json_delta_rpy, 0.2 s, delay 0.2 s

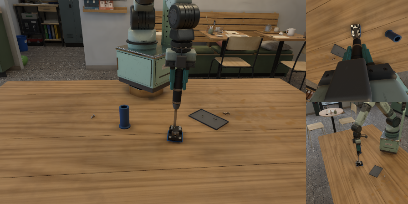R 259 366 215, -1 0 -100, 59 -81 0, 31. Camera 868 742 508, -70 -55 -45, -63 77 3

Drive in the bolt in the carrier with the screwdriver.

{"arm": {"position": {"x": -0.5, "y": 0.2, "z": 0.5}, "grip": 0.00}}
